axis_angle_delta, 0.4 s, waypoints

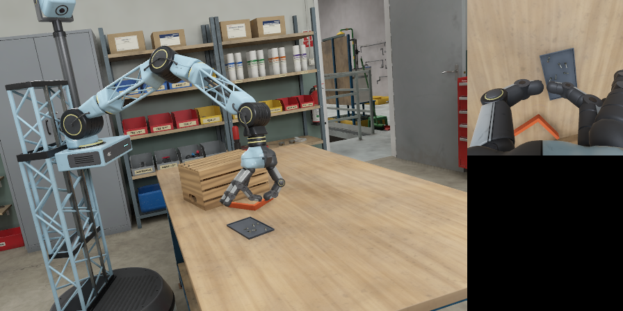R 821 -433 851, -1 -17 -99, -95 -30 7, 4, tips 0 -15 158, 30 124 157, 0 13 160, -30 125 157. Base. Camera 860 -1593 1250, -10 97 -20, 99 7 -13

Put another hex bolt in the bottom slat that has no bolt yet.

position: -0.1 -3.6 -5.6; rotation: 0.43 -0.21 -0.88 19.8; gripper: 0.4; thumb: 0.0 0.0 0.0; index: 0.0 0.0 0.0; middle: 0.0 0.0 0.0; ring: 0.0 0.0 0.0
base: 0.0 0.0 0.0
